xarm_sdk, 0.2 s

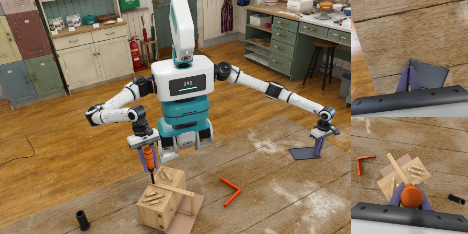R 513 -289 1019, 27 6 -96, 21 -98 0, 37. L 441 657 779, 1 0 -100, 19 -98 0, 6. Base. Camera 1415 -338 1854, -82 16 -55, 25 97 -8
right.set_servo_cartesian([512.9, -288.9, 1019.2, -179.9, -15.9, 11.9])
right.set_gripper_position(242)
left.set_servo_cartesian([441.1, 657.1, 779.0, 180.0, -0.3, 11.0])
left.set_gripper_position(42)
base.move(0.0, 0.0, 0.0)

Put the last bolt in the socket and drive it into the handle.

right.set_servo_cartesian([513.5, -289.6, 1012.2, -179.9, -15.6, 11.8])
right.set_gripper_position(3)
left.set_servo_cartesian([442.5, 656.8, 778.0, 180.0, -0.3, 11.0])
left.set_gripper_position(22)
base.move(-0.1, 0.0, 0.0)
